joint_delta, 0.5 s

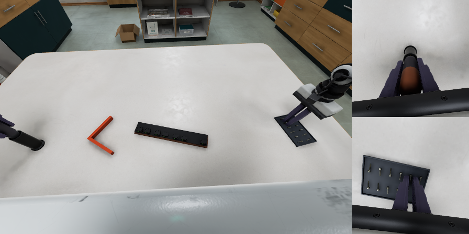R joints 63 75 -77 81 -95 76 -99, 433 -525 15, 0 0 -100, 97 26 0, 9. L joints 93 88 -92 92 -90 91 -87, 379 554 137, 0 0 -100, -100 0 0, 32. Torso joints 326. Base. Camera 140 -3 523, 56 -3 -83, -5 -100 0

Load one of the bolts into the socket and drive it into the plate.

R499499499498500499499491 L501499501499500501500490 B500500500
